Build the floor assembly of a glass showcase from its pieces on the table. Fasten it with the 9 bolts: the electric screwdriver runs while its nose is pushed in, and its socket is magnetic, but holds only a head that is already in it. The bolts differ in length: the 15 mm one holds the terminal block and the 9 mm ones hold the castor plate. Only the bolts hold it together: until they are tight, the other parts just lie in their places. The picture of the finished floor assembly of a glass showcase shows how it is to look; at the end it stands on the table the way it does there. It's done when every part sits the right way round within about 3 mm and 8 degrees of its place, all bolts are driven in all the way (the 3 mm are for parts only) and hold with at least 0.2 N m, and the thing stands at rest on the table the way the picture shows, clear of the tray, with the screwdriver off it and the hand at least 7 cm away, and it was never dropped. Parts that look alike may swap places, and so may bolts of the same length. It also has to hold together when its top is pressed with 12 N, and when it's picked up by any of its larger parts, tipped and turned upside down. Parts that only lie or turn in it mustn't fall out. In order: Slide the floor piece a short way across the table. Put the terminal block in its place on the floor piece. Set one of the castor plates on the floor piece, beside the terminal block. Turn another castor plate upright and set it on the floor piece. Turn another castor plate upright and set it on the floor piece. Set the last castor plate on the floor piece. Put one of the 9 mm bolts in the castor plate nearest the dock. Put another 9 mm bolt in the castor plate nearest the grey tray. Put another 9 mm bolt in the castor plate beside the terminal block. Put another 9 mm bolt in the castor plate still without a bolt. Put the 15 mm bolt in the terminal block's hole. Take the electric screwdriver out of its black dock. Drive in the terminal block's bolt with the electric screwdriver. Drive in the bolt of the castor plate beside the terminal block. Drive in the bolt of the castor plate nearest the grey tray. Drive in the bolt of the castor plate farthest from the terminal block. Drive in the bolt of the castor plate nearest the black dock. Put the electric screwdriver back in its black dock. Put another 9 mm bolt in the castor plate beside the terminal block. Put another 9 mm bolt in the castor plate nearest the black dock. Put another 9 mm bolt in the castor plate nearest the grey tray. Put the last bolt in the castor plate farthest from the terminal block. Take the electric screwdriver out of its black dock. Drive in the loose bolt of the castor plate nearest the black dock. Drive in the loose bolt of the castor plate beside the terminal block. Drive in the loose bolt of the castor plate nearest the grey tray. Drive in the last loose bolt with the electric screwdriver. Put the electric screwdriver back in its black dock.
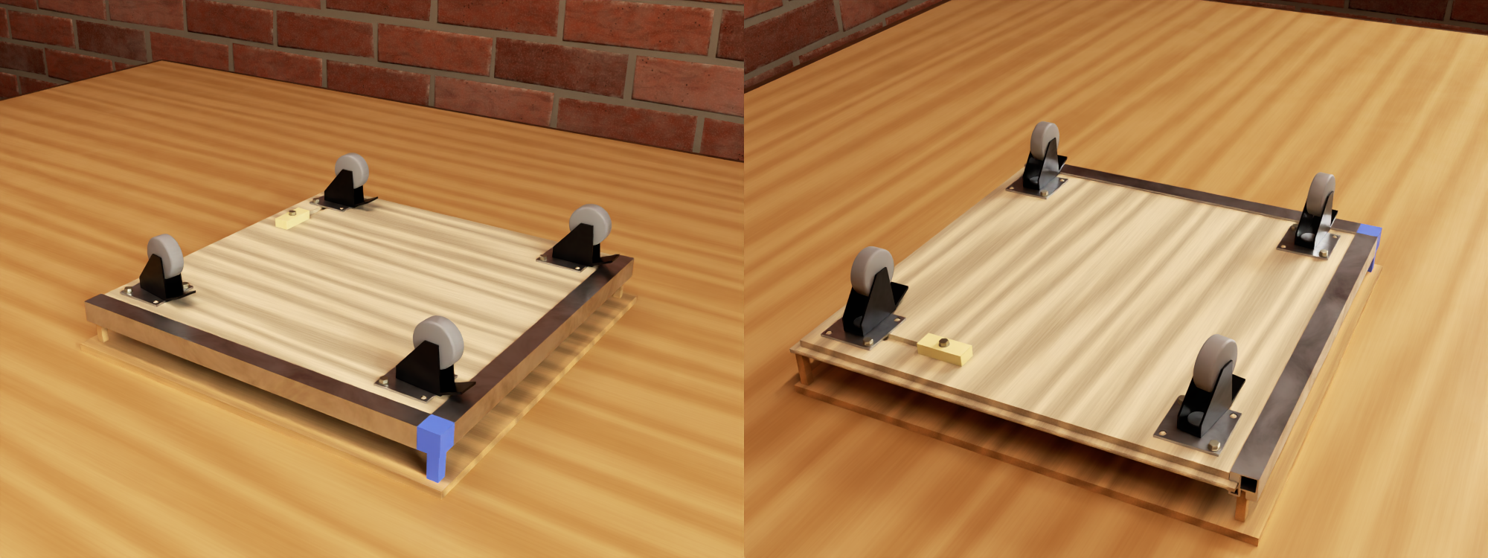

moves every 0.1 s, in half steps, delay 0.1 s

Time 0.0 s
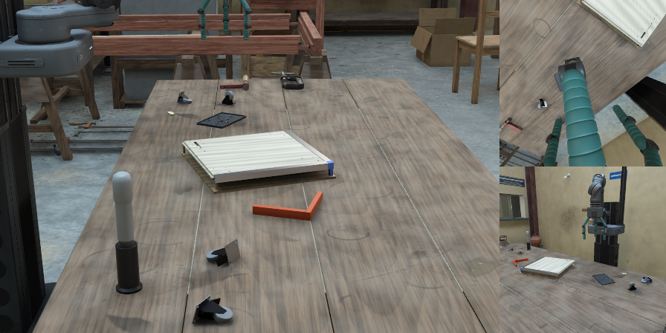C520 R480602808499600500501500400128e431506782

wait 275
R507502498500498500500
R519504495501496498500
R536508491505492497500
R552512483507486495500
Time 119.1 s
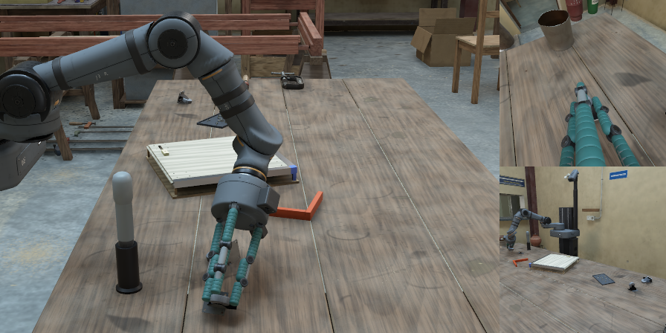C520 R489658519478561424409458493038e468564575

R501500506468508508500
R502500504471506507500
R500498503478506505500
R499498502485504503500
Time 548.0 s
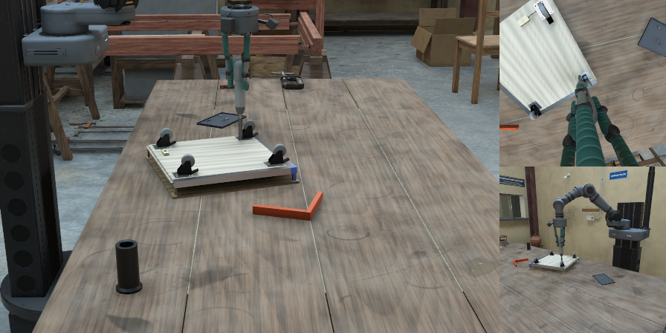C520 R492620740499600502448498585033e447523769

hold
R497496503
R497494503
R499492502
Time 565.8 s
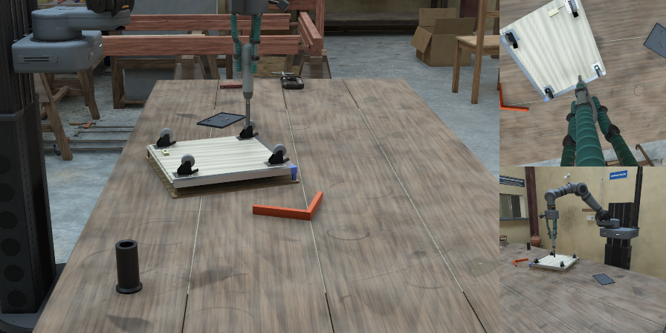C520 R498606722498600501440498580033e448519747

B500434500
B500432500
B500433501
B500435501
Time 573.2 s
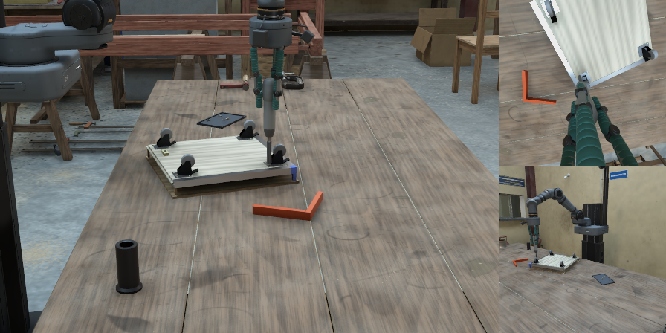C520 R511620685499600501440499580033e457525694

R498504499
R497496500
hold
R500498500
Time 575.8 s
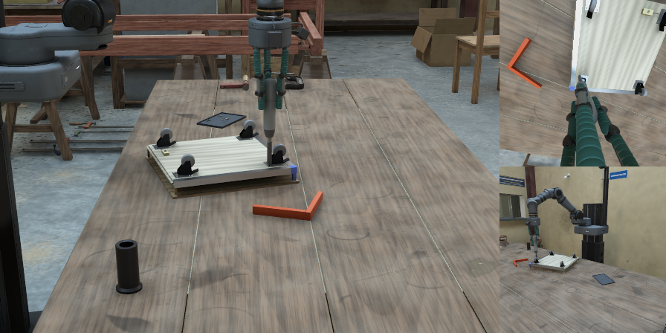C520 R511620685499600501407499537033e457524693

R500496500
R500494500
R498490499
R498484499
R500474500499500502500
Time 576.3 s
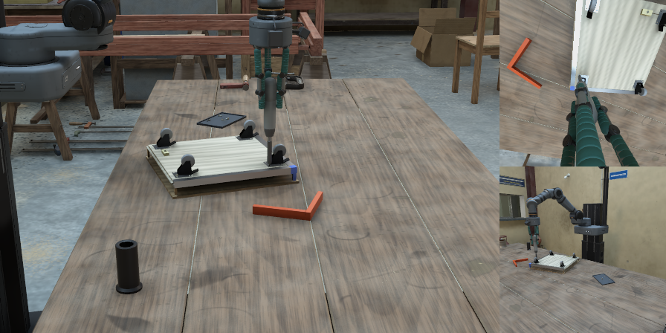C520 R511620685499600501407499536033e457523693

R502466501
R498460509500502497500
R495458519498504493500
R492462532495506491500
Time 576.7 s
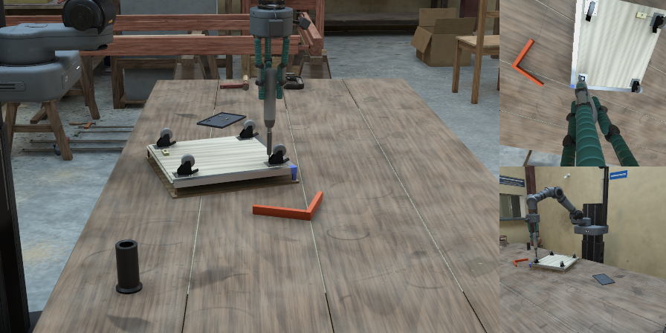C520 R511613685499600501407499537033e455521693

R492472545494508488500
R492492548494510488500
R492512542494510488500
R493528531495508491500
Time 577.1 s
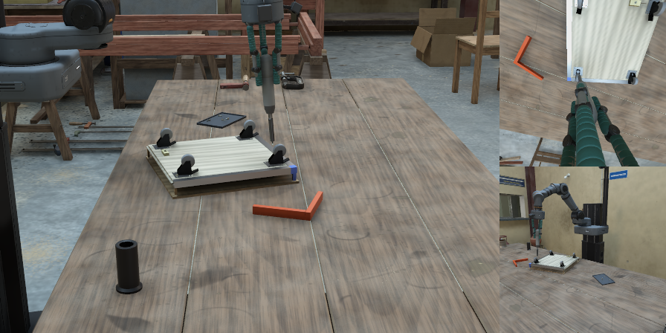C520 R510607693507600497409508542033e447514701

R494534521497506495500
R496534507500502497500
R500530500
R501518496500500500500
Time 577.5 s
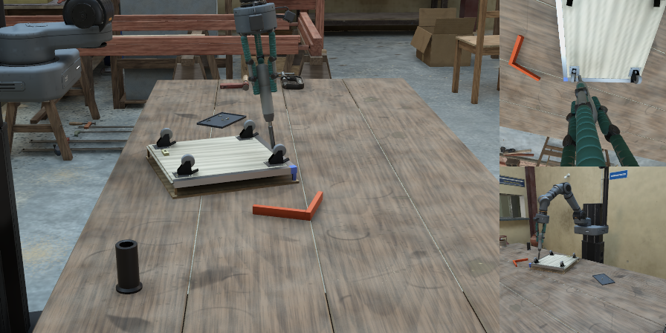C520 R508615699514599493413515546033e446514707

R500508497
R500502500
hold
hold
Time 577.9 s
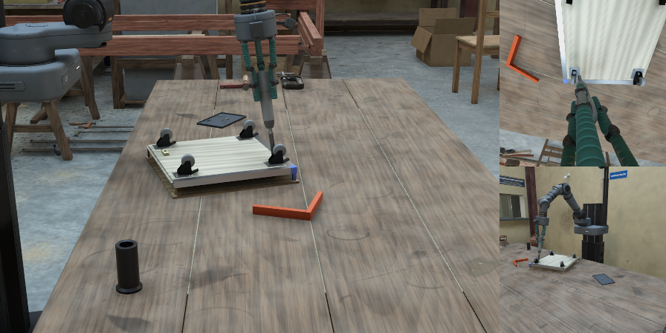C520 R508618698513599493413515546033e447515706

hold
hold
hold
hold
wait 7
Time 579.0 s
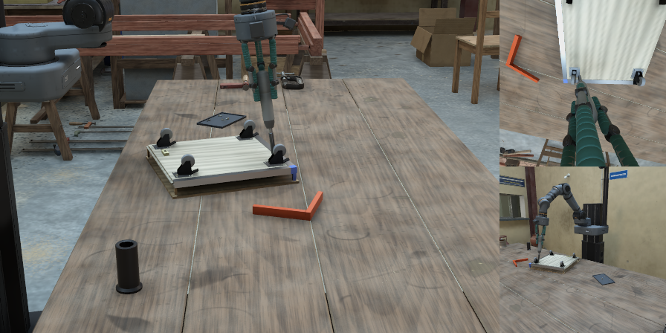C520 R508618698513599493413515546033e447515706

hold
hold
hold
hold
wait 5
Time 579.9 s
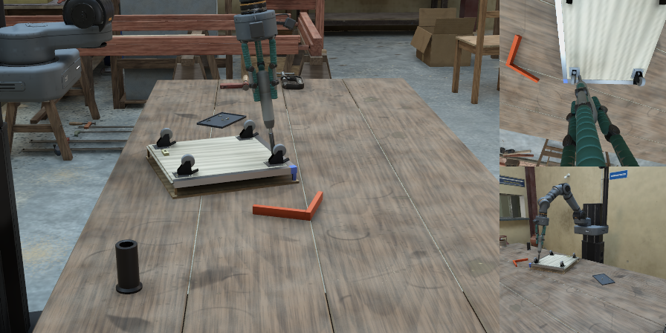C520 R508618698513599493413515546033e447515706

R503500500
R507502498
R509504495
R507506495
R501504498
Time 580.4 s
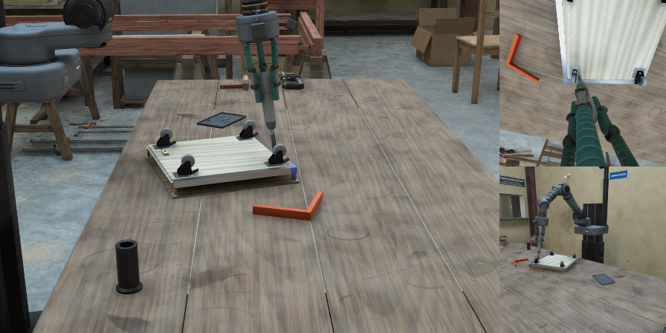C520 R510619698513599493413515546033e449516706

R500502500
hold
R499498502
R497498500
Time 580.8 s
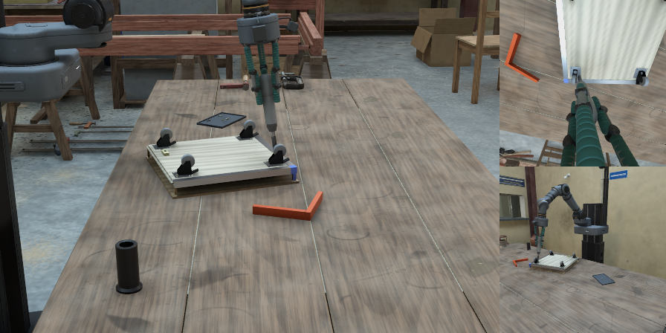C520 R510620698513599493413515546033e449517706

hold
R499500502
R497500503
R500500500500500503500
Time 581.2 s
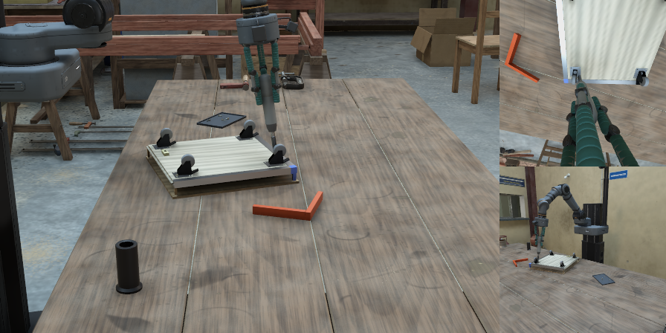C520 R510621698514599493413515546033e449517706

R509498495504500508500
R518500491507500513500
R522502489509500515500
R519502490508500512500
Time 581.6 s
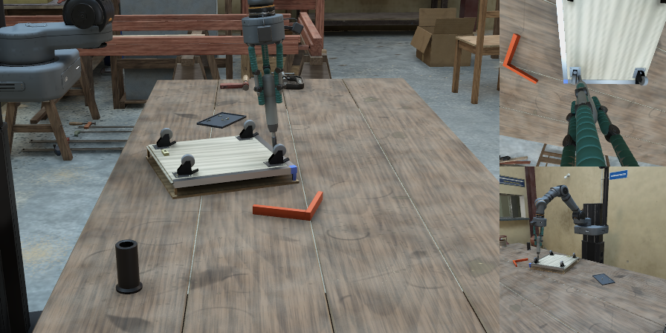C520 R512621697508600495412509546033e453520704

R519502490508500512500
R515502494505500509500
R508502499
hold
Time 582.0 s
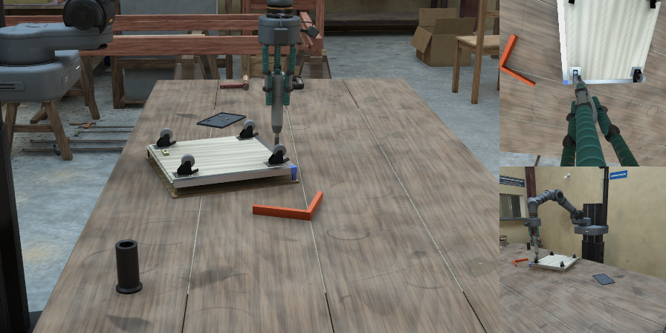C520 R516620695497600500412498547033e461529698

R499500502
hold
hold
hold
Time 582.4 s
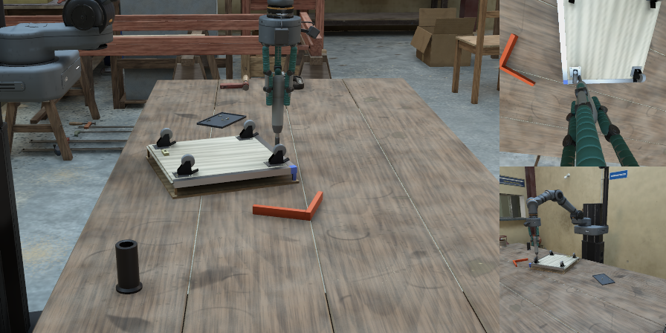C520 R516620695498600500411498547033e461529699

hold
R502504501
R502506501
R502508501
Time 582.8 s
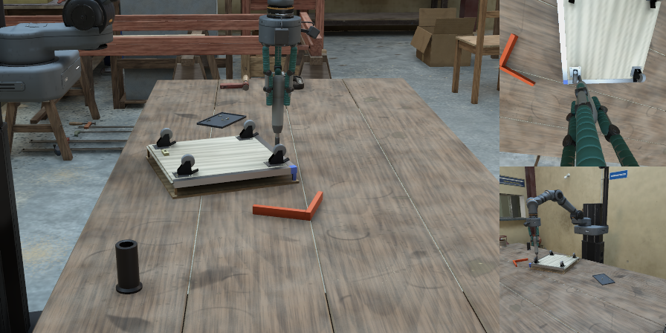C520 R516620695498600500412498547033e461529698

hold
hold
R502508501
hold
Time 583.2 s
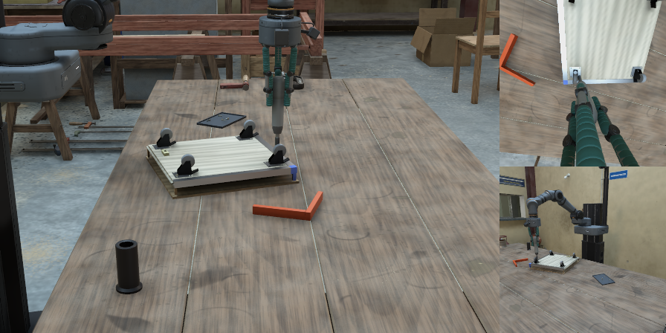C520 R516621695498600500411498546033e462529699

hold
hold
R500508500
hold
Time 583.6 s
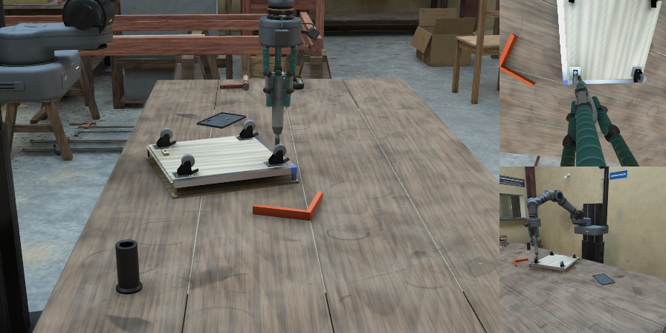C520 R516621695498600500411498546033e462529699

R502508501
hold
R502508501
hold
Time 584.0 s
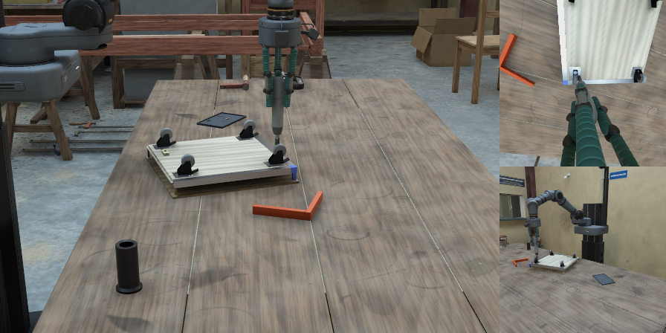C520 R516621695498600500411498546033e462529699

hold
R502510501
hold
hold
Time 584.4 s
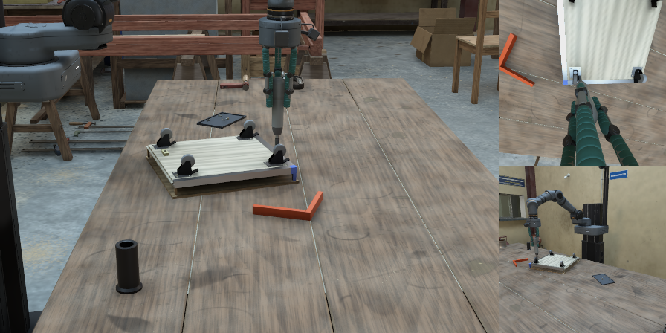C520 R516622695498600500411498546033e462529699

hold
hold
hold
hold
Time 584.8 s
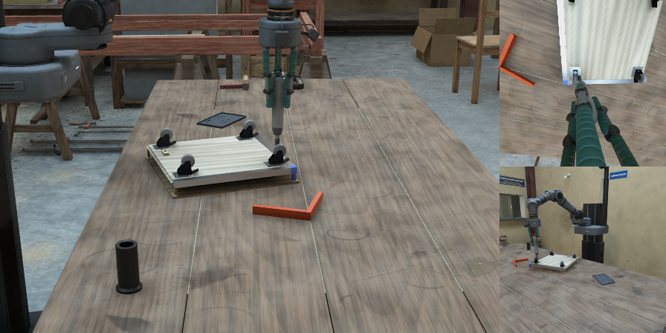C520 R516622695498600500411498546033e462529699

R502510501
hold
hold
hold
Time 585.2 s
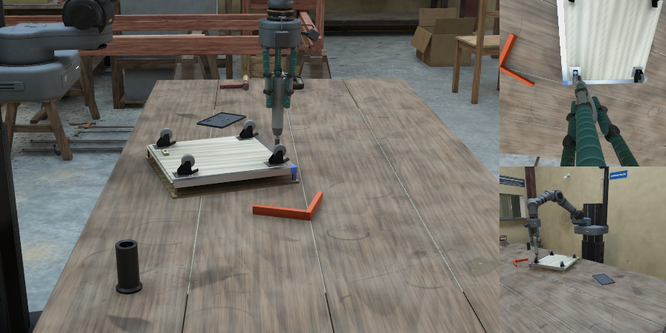C520 R516622695498600500411498546033e462529699

hold
hold
R500510500
hold
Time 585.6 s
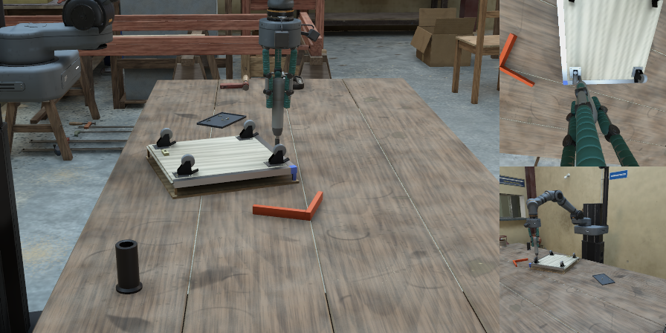C520 R516622695498600500411498546033e462529699

hold
hold
hold
hold
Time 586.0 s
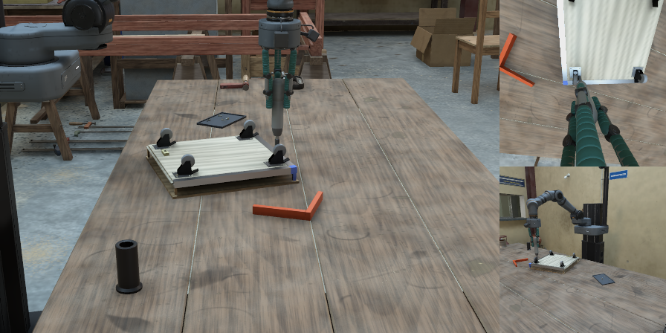C520 R516622695498600500411498546033e462529699

R503510500
hold
hold
R502508501
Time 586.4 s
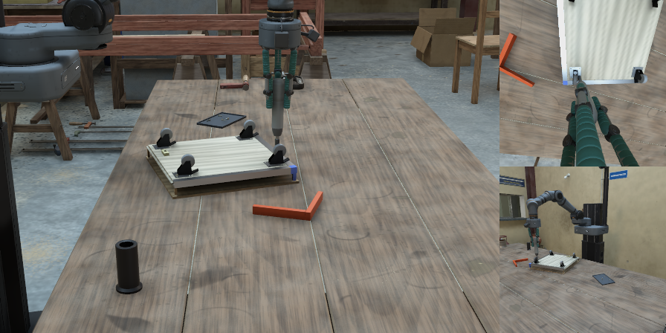C520 R516622695498600500411498546033e462530698

hold
hold
hold
hold
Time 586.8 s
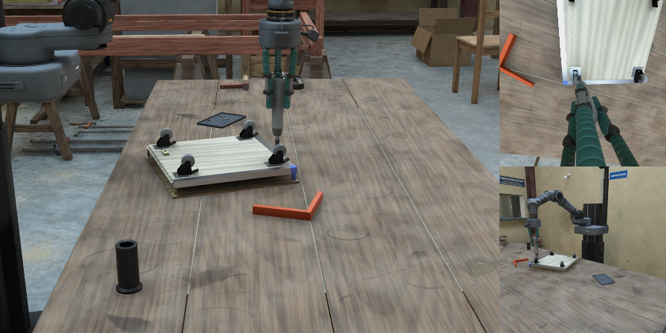C520 R516622695498600500411498546033e462530698

hold
hold
hold
hold
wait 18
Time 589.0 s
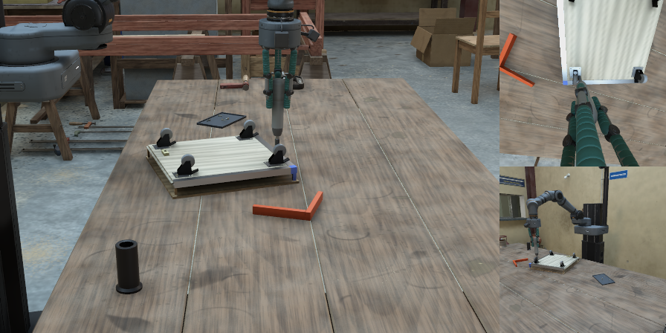C520 R516622695498600500411498546033e462530699

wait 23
R502506501
R502500501
R502490501
R503478500
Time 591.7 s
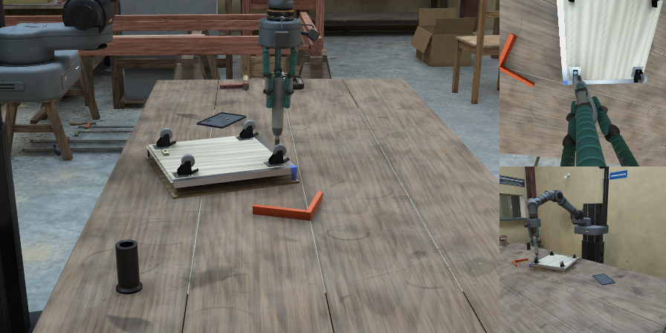C520 R516622695498600500411498546033e462529699

R502458501
R500444500
R496448499
R498456499
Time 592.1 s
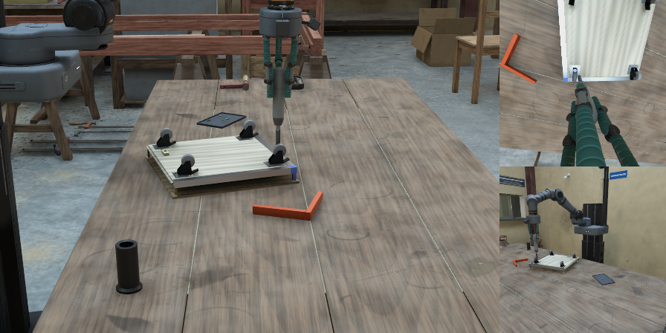C520 R517616695498600501411498546033e460527698

R501468498
R500480500
R500490500
R500496500
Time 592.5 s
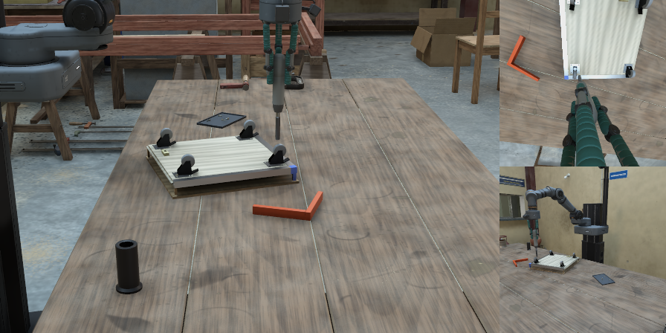C520 R517607695498600501411498546033e459525698

hold
hold
B500501500
B500509500
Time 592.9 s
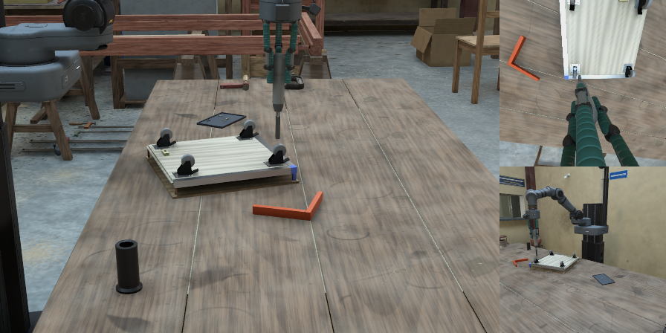C520 R516607695498600501411498546033e459525698

B500524500
B500539500
B500549500
B500552501
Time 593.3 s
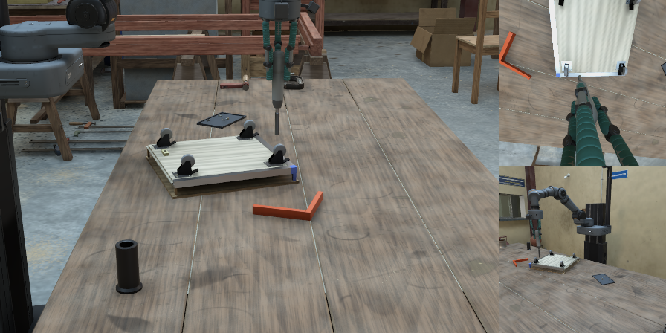C520 R516607707498600501411498546033e459525707

B500547501
B500536500
B500521500
hold
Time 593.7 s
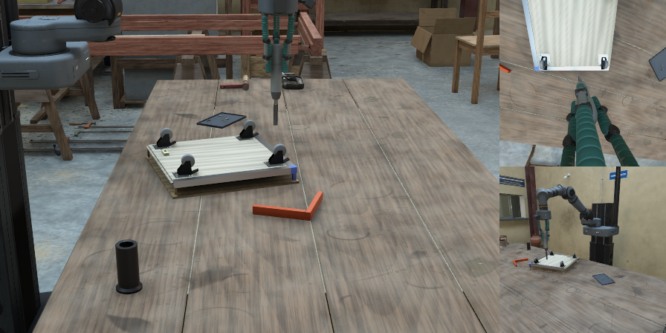C520 R516607727498600500411498546033e458525728

hold
hold
hold
R498498506500500500500
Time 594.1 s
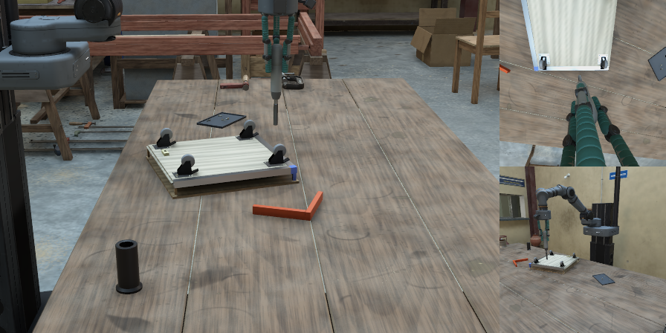C520 R516607726498600501411498546033e458525729

hold
hold
hold
hold
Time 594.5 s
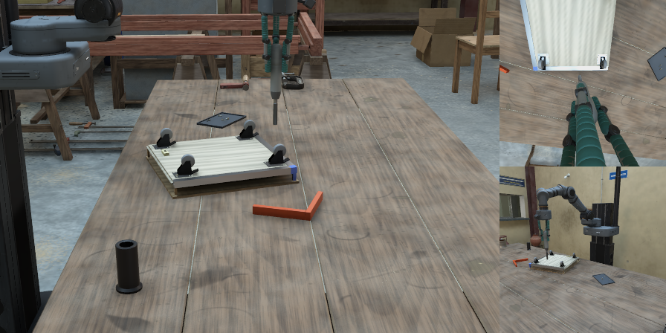C520 R516607726498600501411498546033e458525729

hold
R498498499
R492498494500504500500
R487496487500508500500
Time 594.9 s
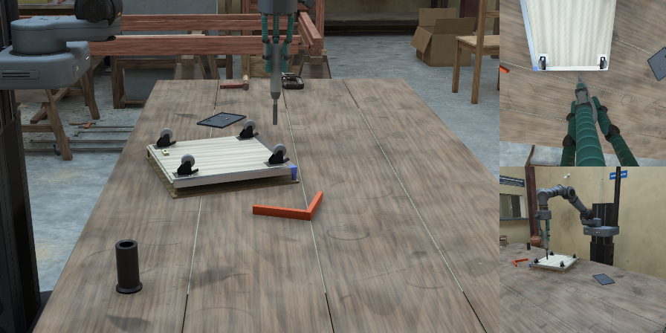C520 R515607726498600501412498547033e458525729

R475496477500512500500
R464498465500518500500
R453496454500524500500
R444494442500530500500
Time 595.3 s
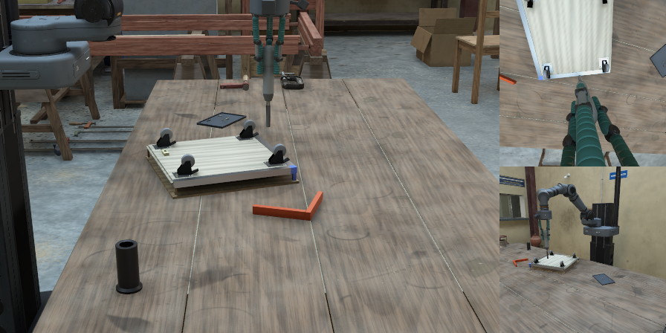C520 R509607720499600501418498557033e454520727

R437494435499532502500
R433494433500534503500
R434494436500536503500
R435496434499536502500
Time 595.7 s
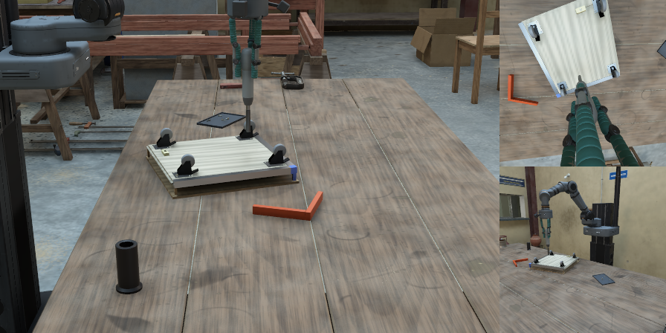C520 R498606708499600501432498573033e444513722

R433498433499534502500
R432498429499534502500
R432498429500536500500
R433498433502536501500
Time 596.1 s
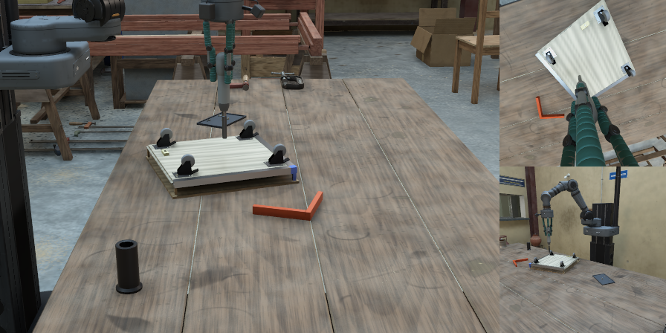C520 R481606691500600501458499591033e435508716

R434498436500536503500
R437498435499534502500
R441500439499532502500
R446504443499532502500
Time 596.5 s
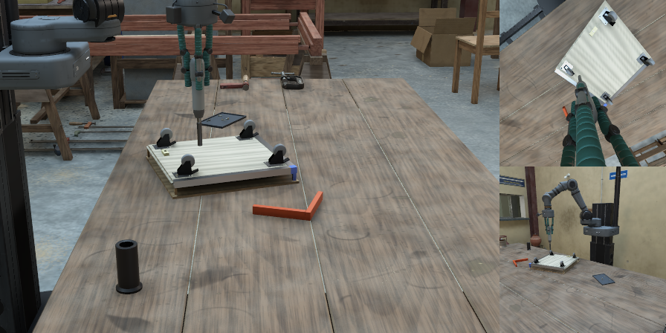C520 R467606676500600502484498599033e427505710

R452514451499526502500
R460522460500520500500
R473530473500514500500
R483534483500508500500
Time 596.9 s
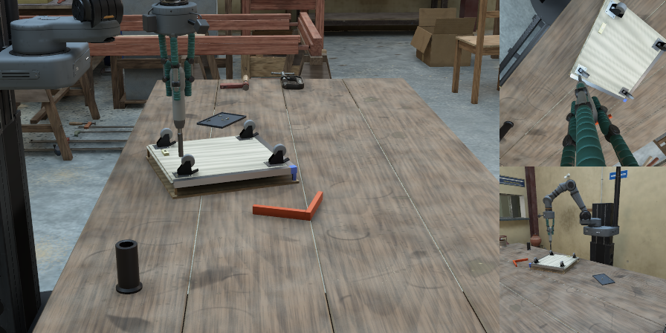C520 R457610666501600502502498600033e424505703

R491532492499504502500
R497526497
R500516500
R502508501
